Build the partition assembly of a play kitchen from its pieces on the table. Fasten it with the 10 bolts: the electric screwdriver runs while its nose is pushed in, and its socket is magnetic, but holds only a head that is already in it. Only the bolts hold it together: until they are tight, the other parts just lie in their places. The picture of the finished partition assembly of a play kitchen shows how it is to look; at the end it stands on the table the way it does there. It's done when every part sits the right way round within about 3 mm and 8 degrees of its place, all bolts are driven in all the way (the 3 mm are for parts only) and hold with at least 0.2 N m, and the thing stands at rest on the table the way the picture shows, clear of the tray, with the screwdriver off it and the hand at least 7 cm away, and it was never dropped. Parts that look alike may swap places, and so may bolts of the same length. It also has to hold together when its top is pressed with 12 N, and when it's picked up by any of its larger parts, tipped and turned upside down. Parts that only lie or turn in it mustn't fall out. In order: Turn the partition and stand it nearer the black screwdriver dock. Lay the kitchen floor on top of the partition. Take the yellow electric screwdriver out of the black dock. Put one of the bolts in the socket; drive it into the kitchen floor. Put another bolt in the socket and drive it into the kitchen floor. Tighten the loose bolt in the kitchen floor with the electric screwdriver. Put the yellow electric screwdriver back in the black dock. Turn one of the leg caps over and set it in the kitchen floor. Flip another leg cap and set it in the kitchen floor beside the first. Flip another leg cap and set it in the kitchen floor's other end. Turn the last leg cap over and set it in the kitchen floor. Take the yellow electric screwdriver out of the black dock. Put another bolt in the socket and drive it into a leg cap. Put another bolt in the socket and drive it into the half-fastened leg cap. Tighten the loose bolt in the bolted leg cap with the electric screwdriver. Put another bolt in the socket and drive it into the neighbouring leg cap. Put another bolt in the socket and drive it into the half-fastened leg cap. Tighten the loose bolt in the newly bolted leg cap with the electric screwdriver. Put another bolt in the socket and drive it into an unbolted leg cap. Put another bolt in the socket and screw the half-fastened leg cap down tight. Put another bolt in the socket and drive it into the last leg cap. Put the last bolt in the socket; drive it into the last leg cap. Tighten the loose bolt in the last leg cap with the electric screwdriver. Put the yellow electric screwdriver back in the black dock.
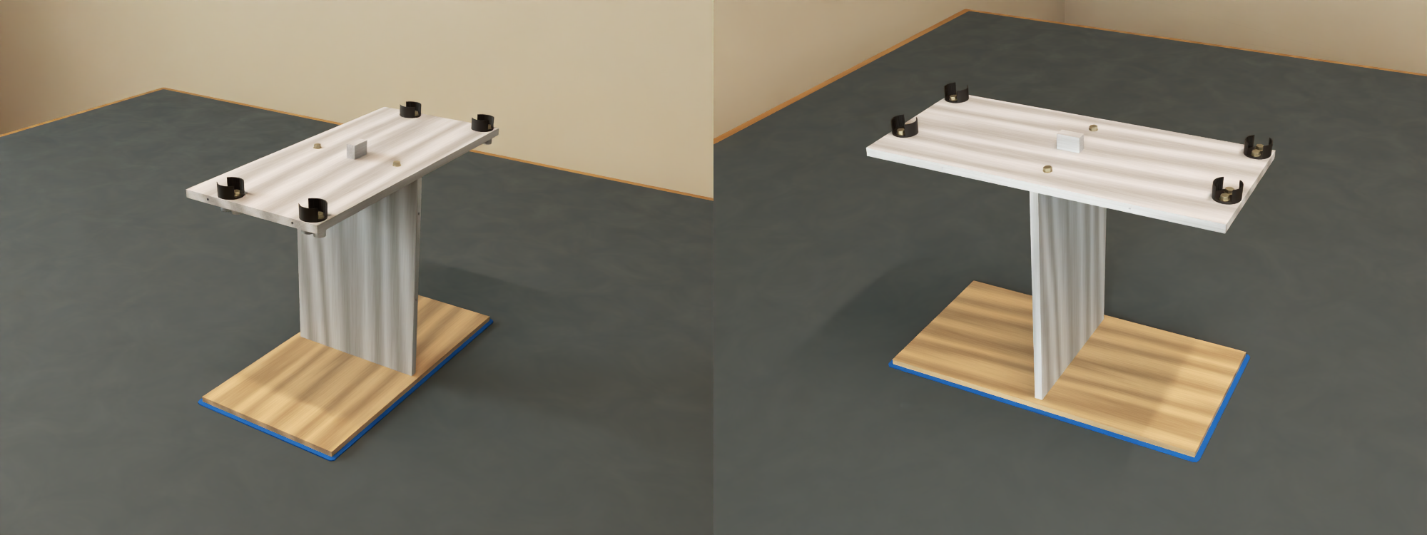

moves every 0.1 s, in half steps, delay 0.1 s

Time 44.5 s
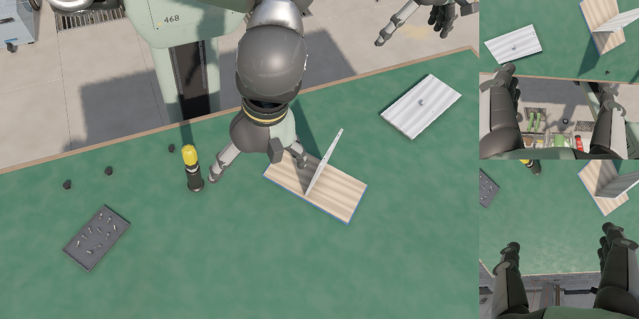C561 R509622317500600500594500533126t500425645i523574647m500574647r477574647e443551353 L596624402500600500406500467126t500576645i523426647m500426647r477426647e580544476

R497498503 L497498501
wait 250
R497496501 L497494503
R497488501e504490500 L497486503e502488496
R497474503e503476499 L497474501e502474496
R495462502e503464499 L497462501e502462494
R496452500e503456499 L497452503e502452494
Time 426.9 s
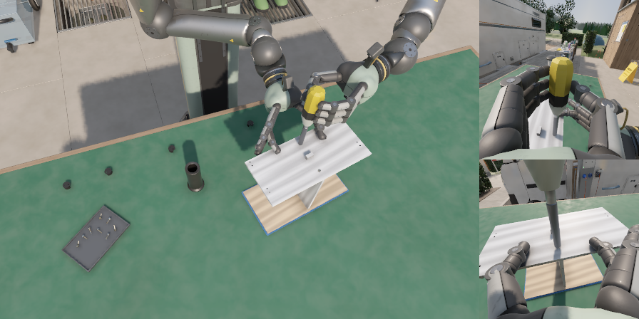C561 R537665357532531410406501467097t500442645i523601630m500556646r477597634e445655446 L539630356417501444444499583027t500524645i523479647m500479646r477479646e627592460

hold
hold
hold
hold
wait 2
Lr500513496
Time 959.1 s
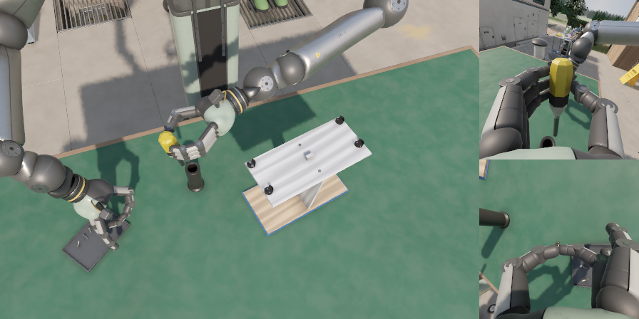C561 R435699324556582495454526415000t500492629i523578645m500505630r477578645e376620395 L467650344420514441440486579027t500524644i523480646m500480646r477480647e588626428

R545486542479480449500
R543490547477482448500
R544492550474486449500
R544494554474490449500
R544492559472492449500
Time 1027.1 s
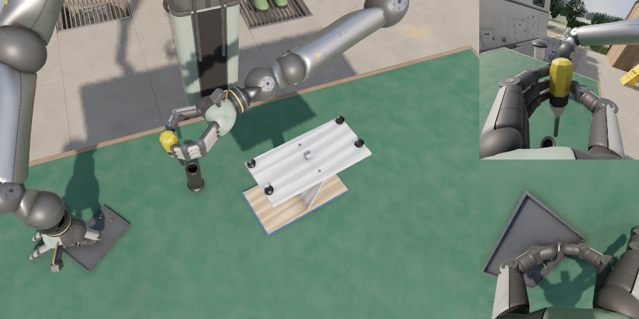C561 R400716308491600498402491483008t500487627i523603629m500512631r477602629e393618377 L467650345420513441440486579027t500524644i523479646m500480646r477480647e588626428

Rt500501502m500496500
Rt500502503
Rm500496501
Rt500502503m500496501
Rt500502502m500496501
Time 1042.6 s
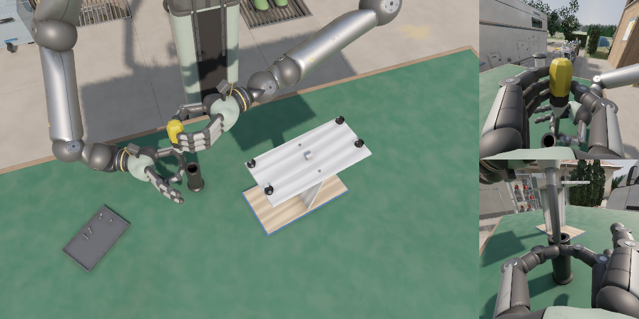C561 R467694352599498485485501401000t500492628i523582643m500505630r477581644e390641416 L469654353420498440440501580027t500524644i523479646m500480646r477480647e588632436

hold
Ri500498501
Rt500506495
Rm500495498 L501502503
Rm500494498 L499498502
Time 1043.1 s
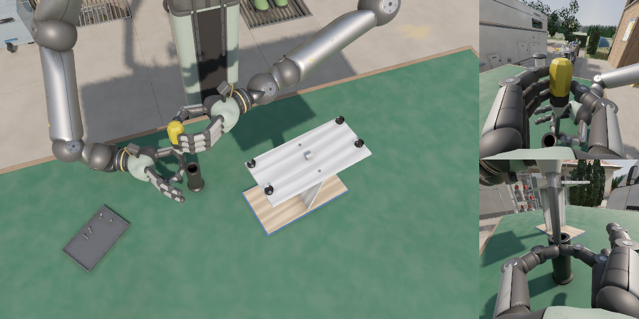C561 R467694352599498485486501401000t500492628i523578645m500505630r477579645e390641416 L469655353420498440440501580027t500524644i523479646m500480646r477480647e588632436

L499498502
Rr500499500 L501500503
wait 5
Rt500503497m500497499
Rt500501500m500499500
Rt500499500m500501500
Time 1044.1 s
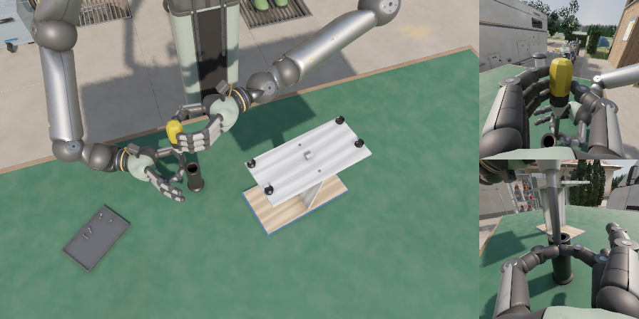C561 R467694352599498486486501401000t500491628i523578645m500505630r477578645e390641416 L469654353420498440440501580027t500524644i523479646m500480646r477480647e588632436

hold
Rt500498500m500502500
Rt500498500
Rt500495500i500502499m500506501r500502499
Rt500496500m500507502
Rt500498500m500507502
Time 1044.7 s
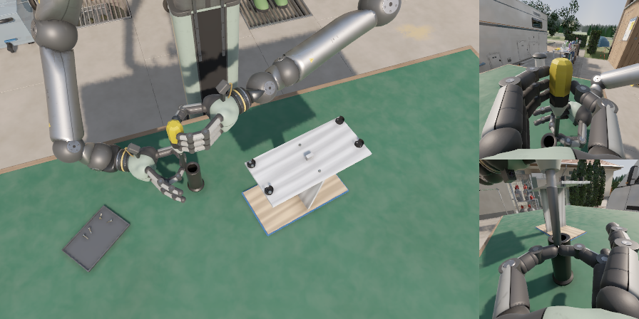C561 R467694352599498486486501401003t500487628i523579645m500508629r477579644e390641416 L469654353420498440440501580027t500524644i523479646m500480646r477480647e588632436

Rm500506502
Rt500501500
Rm500502501 L501500503i500514495
L501498503
Rt500500501i500518489m500501501r500519489 L501494503
Rt500502500i500521486m500497499r500522487 L499488502
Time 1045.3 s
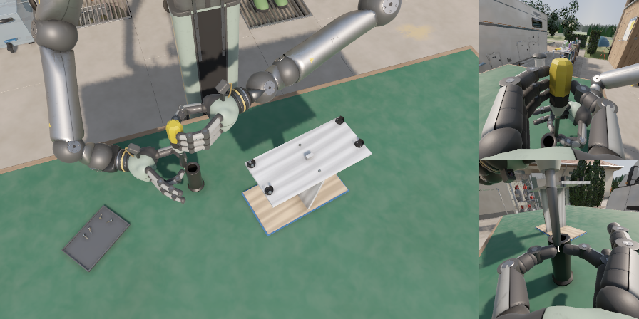C561 R467694352599498486486501401008t500487628i523580644m500513631r477580644e390641416 L469654353420499440440501580027t500524644i523479646m500480646r477480647e588632436

Rt500503499i500511493m500494497r500512493 L499480502e504492491
Ri500496502r500497502 L501474503
Rt500498501i500506495m500500501r500505496 L503472503
Rr500507495 L501478503
Ri500508494 L501486503
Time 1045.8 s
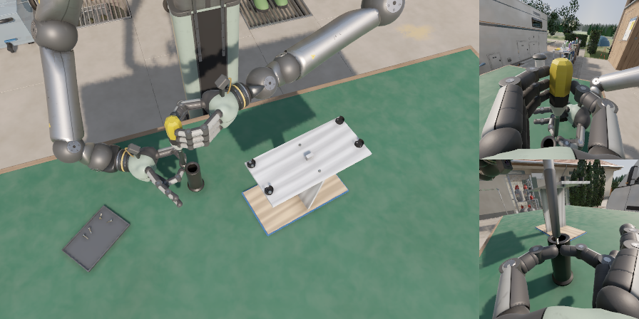C561 R467694352599498486486501401001t500489628i523593636m500509629r477591639e390641416 L469650353420499440440501580027t500524644i523479646m500480646r477480647e589630435

Rt500497501i500504497m500502501
Rt500498501m500502501r500504496
Rt500499500
hold
hold
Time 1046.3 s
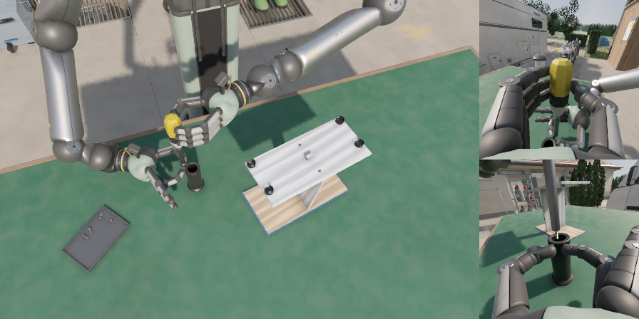C561 R467694352599498486486501401007t500487629i523603629m500511630r477601630e390641416 L469649353420499440440501580027t500524644i523479646m500480646r477480647e590630434

Rm500501501
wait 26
Rm500501502
hold
hold
hold
hold
hold
Rm500502501
hold
hold
R504498502
hold
hold
hold
Rt500501500m500499500
R497498503t500504500m500495500 L507492499
R492496503t500505500 L518486495
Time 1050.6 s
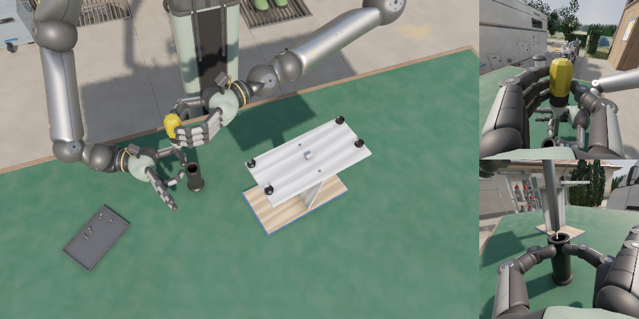C561 R467694352599498486486501401006t500487629i523603629m500511631r477602629e390641416 L469648352420499440440501580027t500524644i523479646m500480646r477480647e590629434

R491488500498498504500m500495499 L535476485
R495478498499494508500t500504500m500495499 L548468480500502500500
R509466489495490515500t500504500m500496500 L564462473e544456493
R529454480495486522500t500499500m500499500 L574456467498502499500
R548444471492482529500t500502498i500498501m500495497r500498502 L579454465
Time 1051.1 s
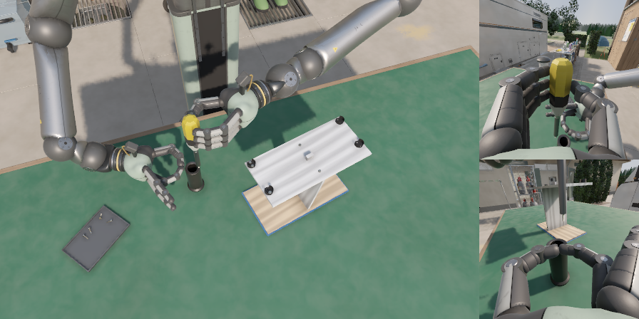C561 R469687349599509493493497400000t500492629i523603629m500506631r477602629e386639416 L483640345419499441441501581027t500524644i523479646m500480646r477480647e600620434

R564440464491480535500t500504497i500495504m500492495r500495504 L579452465500502500500
R573438462489478539500t500505497i500494505m500491495r500494505 L579454465
R577440464489478539500i500494505r500494505 L580454463500502500500
R577446464488480538500i500494505r500494505e526464400 L580458463e530456500
R576452466488482538500i500494505r500493505e529452393 L580460463500502500500
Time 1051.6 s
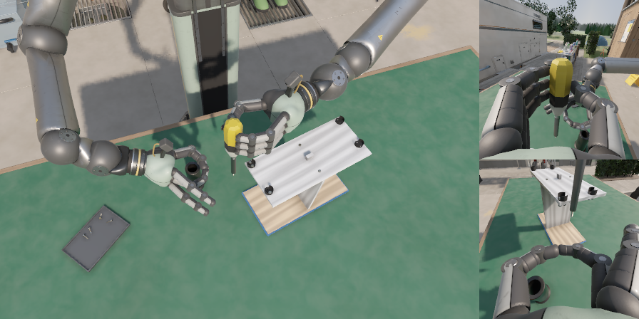C561 R488673339590543509515489402000t500492628i523595635m500504630r477596635e390633397 L505629335418499442442501582027t500524644i523479646m500480646r477480647e610609436

R566466470487486534500i500493505r500493504e534452401 L572468466499502502500
R553480478491488526500i500493504r500493504e537458420 L559478469499502502500
R535494489495492515500i500497502r500493504 L542492479
R519504497497496507500i500496502r500493504e518484473 L526500490
R509510504i500495503r500494503 L512504497
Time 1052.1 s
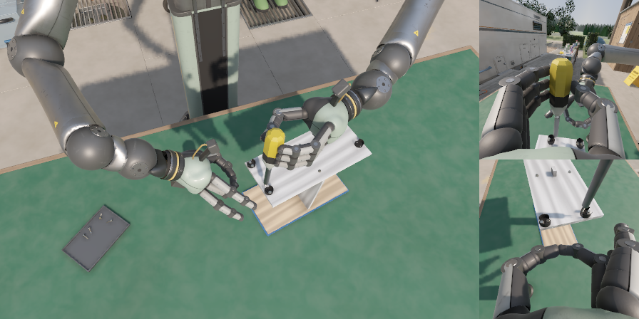C561 R501669333578561514527487405000t500492628i523588640m500504630r477585641e398624380 L519625327417499444444501583027t500524644i523479646m500480646r477480647e613604436

R502506501i500496502r500494503 L502504501
R501504503i500496502r500495503 L497504503
Ri500497501
Ri500497501
Ri500497501r500498501
Ri500496502
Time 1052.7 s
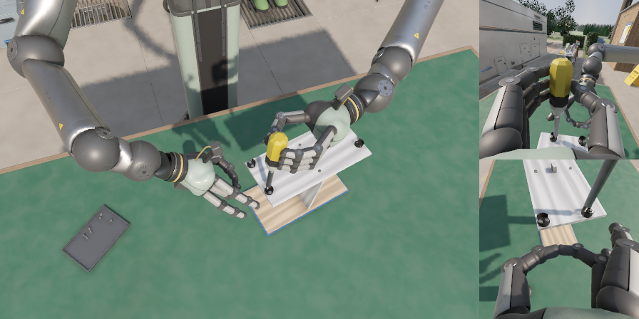C561 R501670333578561514527487405000t500492628i523580644m500504630r477578645e398624379 L520626327418499443443501582027t500524644i523479646m500480646r477480647e612604436

Ri500497501
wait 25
L499496502
L499498502
L499500502
L499502502
hold
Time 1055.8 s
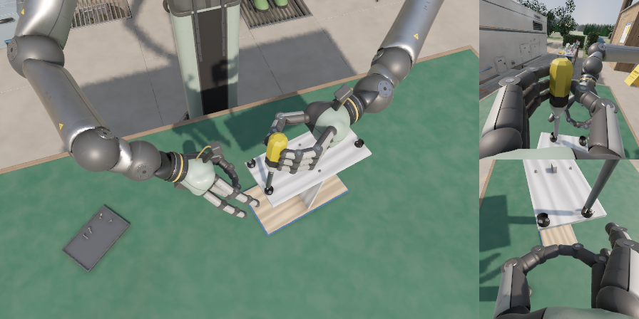C561 R501670333578561514527487405000t500492628i523577645m500504630r477578645e398624379 L519626327418499443443501582027t500524644i523479646m500480646r477480647e612604435

L501502503
L501504503
hold
L498498504
hold
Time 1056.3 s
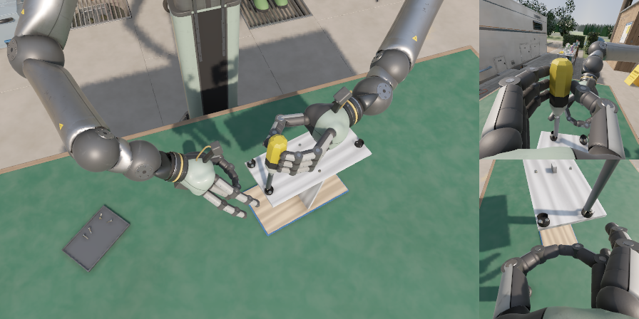C561 R501670333578561514527487405000t500492628i523577645m500504630r477578645e398624379 L520628326418499443443501582027t500524644i523479646m500480646r477480647e612605435

hold
hold
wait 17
L501500503
L499502502
L498502504
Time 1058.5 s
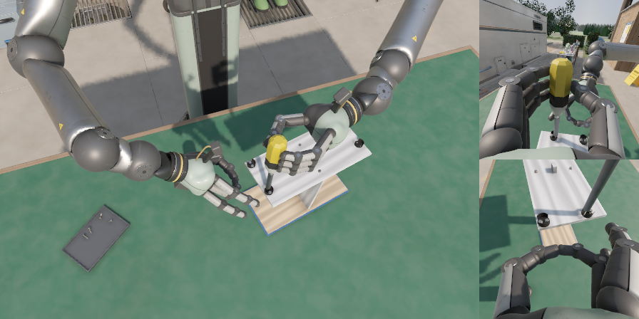C561 R501670333578561514527487405000t500492628i523577645m500504630r477578645e398624379 L520628327418499443443501582027t500524644i523479646m500480646r477480647e612605435

L500502504
L501502503
hold
hold
hold
hold
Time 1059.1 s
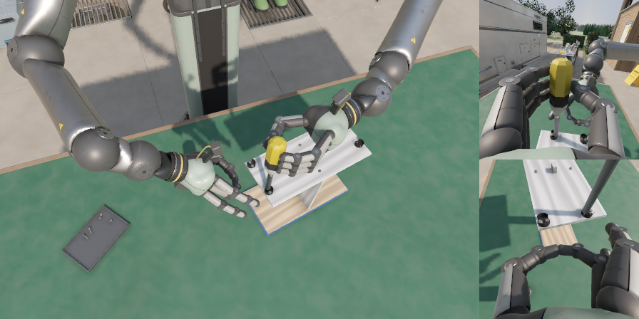C561 R501670333578561514527487405000t500492628i523577645m500504630r477578645e398624379 L519629327418499443443501582027t500524644i523479646m500480646r477480647e611606435

L500498504
hold
hold
L499498502
L499500502
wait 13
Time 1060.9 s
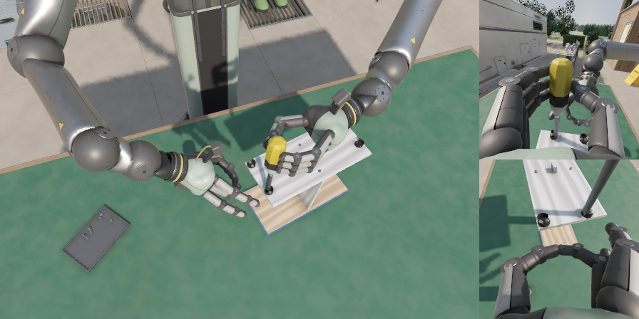C561 R501670333578561514527487405000t500492628i523577645m500504630r477578645e398624379 L519629327418499443443501582027t500524645i523479646m500480646r477480647e611606435

Lt500476491
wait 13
L499502502
L499508502
L501512503
L501510503
